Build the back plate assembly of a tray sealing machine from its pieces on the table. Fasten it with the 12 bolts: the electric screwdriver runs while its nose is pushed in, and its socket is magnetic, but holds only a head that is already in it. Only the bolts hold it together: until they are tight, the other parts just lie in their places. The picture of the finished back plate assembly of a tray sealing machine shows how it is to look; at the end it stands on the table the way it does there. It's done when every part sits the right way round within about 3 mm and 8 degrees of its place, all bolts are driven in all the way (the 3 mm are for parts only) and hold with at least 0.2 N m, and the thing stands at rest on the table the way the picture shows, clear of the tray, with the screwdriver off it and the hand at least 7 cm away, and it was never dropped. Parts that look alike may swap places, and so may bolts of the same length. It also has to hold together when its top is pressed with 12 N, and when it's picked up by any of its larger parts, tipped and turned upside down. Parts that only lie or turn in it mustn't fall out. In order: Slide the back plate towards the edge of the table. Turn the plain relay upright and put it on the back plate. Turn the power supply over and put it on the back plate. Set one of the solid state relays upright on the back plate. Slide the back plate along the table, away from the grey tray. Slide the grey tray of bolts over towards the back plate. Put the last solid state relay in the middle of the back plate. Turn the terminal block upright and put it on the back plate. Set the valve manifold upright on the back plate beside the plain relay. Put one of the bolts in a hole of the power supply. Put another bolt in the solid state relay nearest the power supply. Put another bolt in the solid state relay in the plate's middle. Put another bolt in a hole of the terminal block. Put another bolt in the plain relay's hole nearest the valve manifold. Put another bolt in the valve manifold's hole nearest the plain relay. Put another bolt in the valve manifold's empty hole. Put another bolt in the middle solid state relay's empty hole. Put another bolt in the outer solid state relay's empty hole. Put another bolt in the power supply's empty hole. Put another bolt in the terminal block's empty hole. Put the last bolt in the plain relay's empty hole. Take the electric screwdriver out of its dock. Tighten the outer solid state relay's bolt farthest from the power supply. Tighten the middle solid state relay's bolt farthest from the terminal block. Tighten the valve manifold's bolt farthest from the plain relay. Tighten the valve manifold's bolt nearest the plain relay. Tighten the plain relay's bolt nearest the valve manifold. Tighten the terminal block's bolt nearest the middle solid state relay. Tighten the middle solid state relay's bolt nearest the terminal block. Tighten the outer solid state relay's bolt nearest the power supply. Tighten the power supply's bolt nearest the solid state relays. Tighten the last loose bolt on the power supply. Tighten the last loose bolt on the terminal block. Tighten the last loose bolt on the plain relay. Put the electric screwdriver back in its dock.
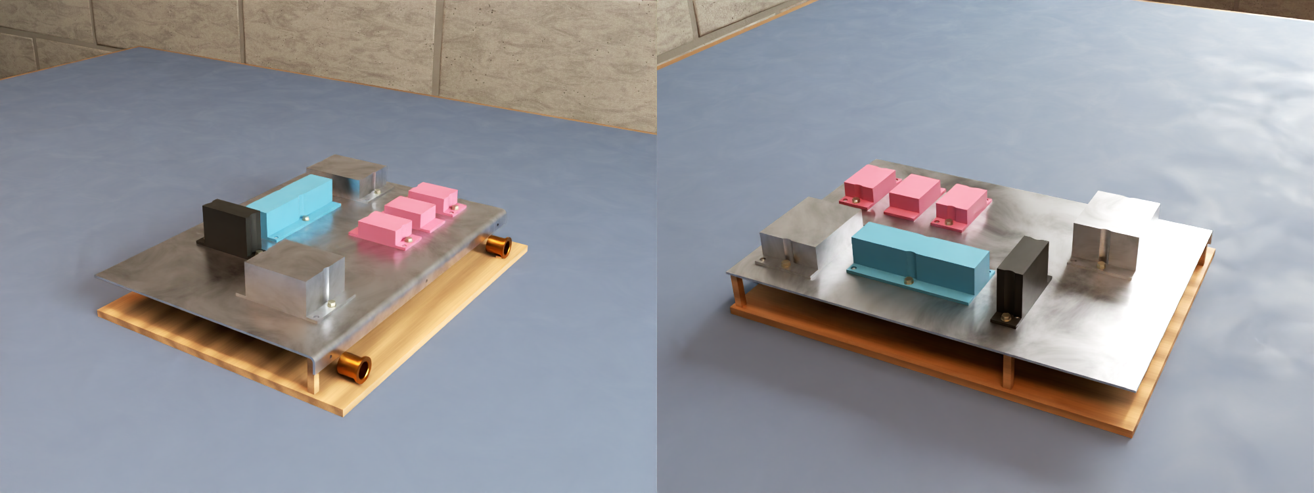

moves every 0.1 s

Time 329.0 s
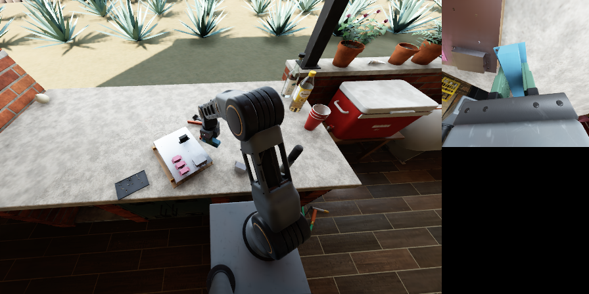C554 R484655369500600499552500585025e517555309 E496554

R455501495500516500500
R456501496500516500500
R460507496500516501500
R464514496500516501500
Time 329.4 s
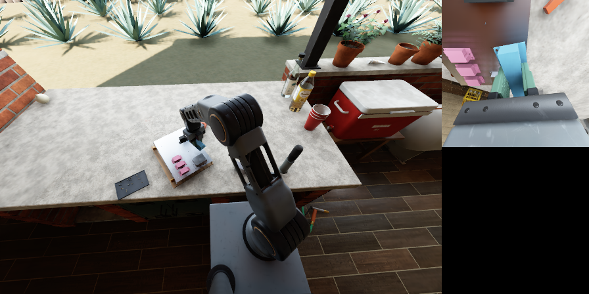C554 R466658367500600499571500570025e508560310 E496554

R471520497500513501500
R479523498500510500500
R489519499500507500500
R495512499
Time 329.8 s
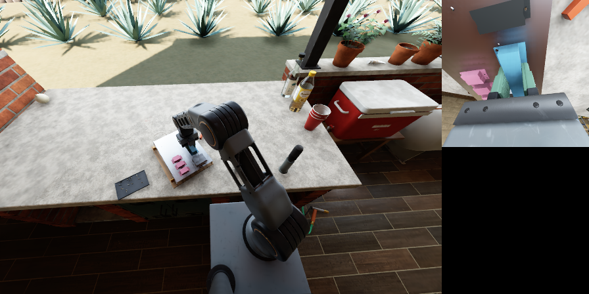C554 R458666366500600499580500560025e501567312 E496554

R499505499
hold
R500500500500501500500
hold
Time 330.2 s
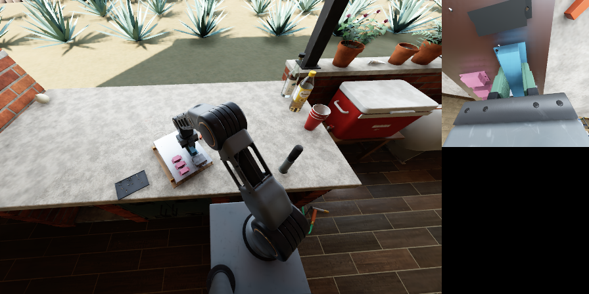C554 R458667366500600499581500559025e501568313 E496554

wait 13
R501501501
R501503501501500501500
R501505501
R500505500
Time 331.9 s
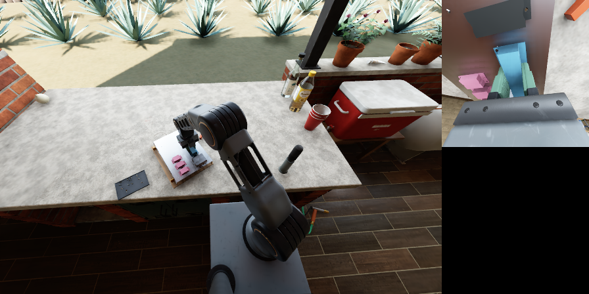C554 R458668366499600500581501559025e501568313 E496554

hold
R500502500
R500502500
R500503500
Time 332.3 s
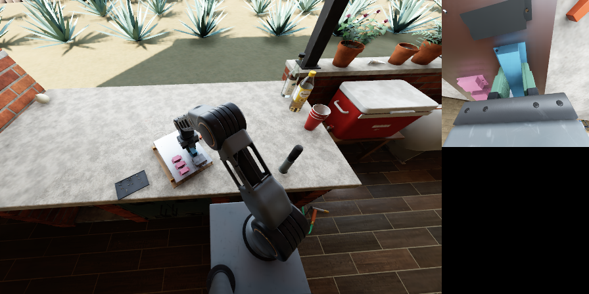C554 R458670366499600500581501559025e500569313 E496554

R500502500
R500499500
hold
hold
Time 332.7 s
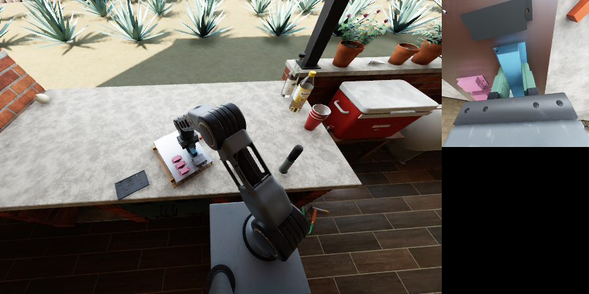C554 R458670366499600500581501559025e500569313 E496554

hold
hold
R501500500
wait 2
R500501500
R500502500
R500503499500499500500
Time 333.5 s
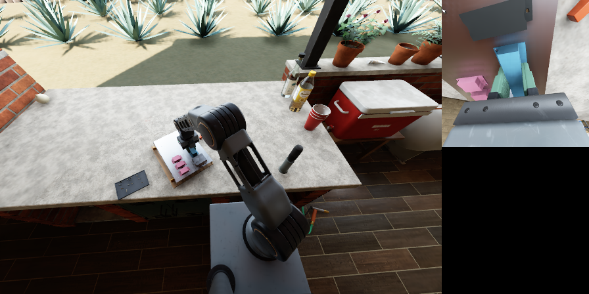C554 R458670366499600500581501559025e500569313 E496554

R500503499
R500503499500499500500
R501503500
hold
R502503501500501500500
R501503501
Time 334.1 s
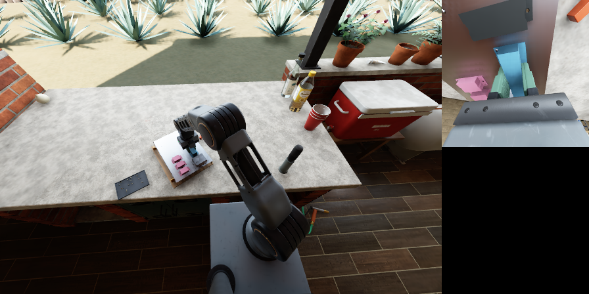C554 R458670367500600500580500560025e500569314 E496554

R501503501500501500500
R500503501
hold
hold
R500503500500500500500
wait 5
R500503500500500500515
R500503500500500500514
hold
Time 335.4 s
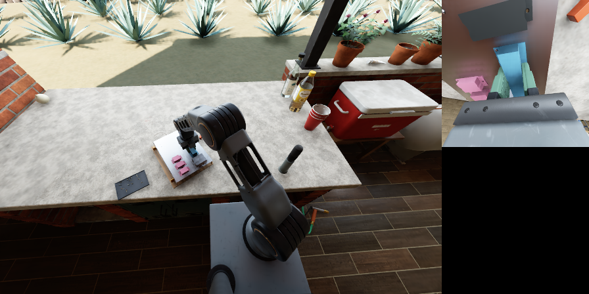C554 R458670366500600500580500559030e500570314 E496554

hold
R500501501500500500516
R500499501
R500496501
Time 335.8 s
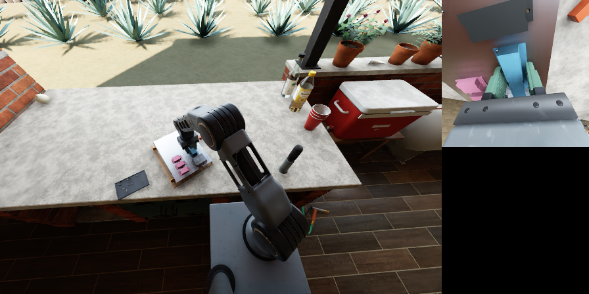C554 R458671366500600500580500559039e500570314 E496554

R500491500
R500486500
R500486500
R500489500
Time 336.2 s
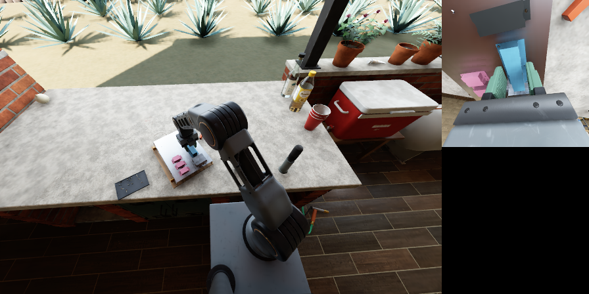C554 R458666367500600500580500559039e501567312 E496554

R501493500
hold
hold
hold
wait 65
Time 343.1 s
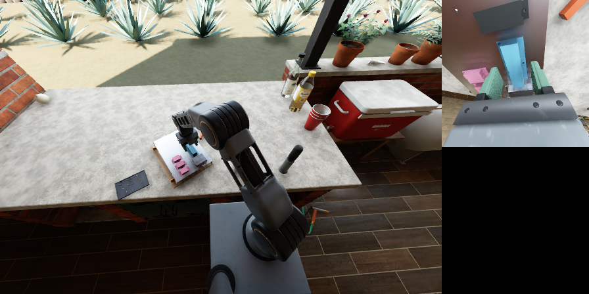C554 R458664367500600500580500559054e502566312 E496554

R500498500
R500496500
R501492499
R504486499499501500516
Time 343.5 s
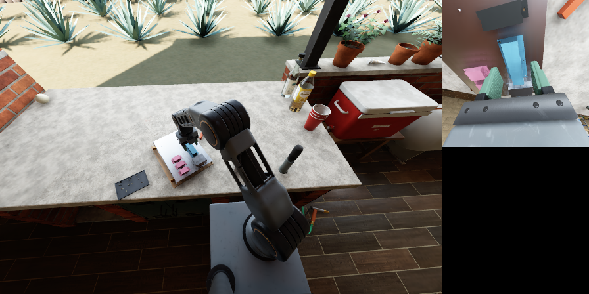C554 R458661366500600500581500559054e502565311 E496554

R511481499498503499500
R519478498497504498500
R527477498496505498500
R533478497496507497500
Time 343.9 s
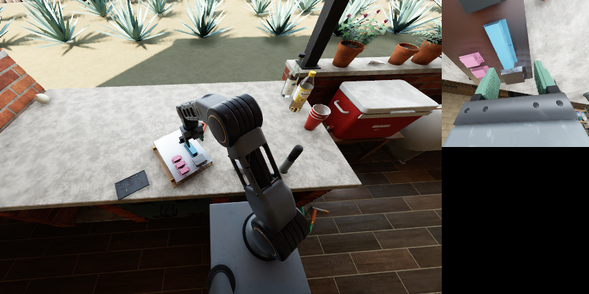C554 R467652366502600495584501554069e507560309 E496554

R537478497495508496500
R537477497494508497500
R538477497494508497500
R538477497494508497500
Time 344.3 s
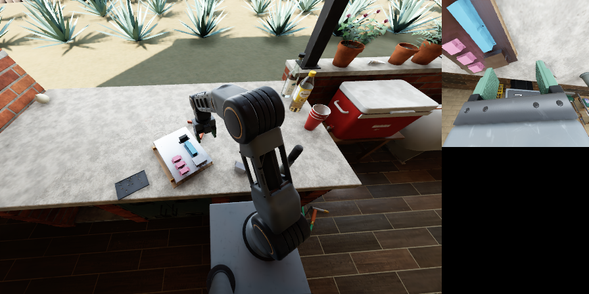C554 R484642364505599487590501543070e516553306 E496554

R538478497494508497500
R538480497494508497500
R539482497493508497500
R540483497493508497500
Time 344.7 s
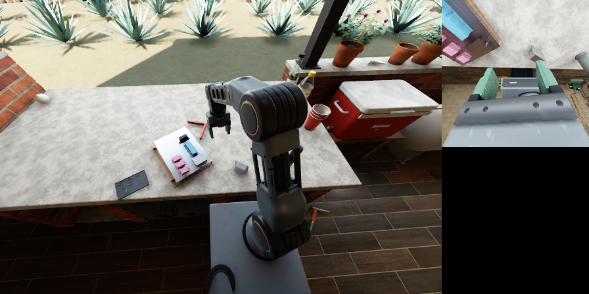C554 R500633363507597477595501531070e524549303 E496554

R540484497493509497500
R540484496493509498500
R541484496493508498500
R541485496493508498500
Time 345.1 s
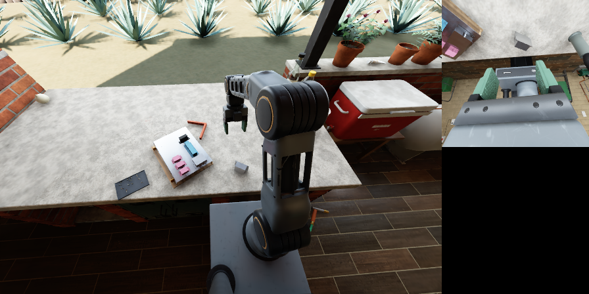C554 R518626362506594466598501519070e531547302 E496554

R538486497494508499500
R533487498494507499500
R525490498495506499500
R516494499497504499500
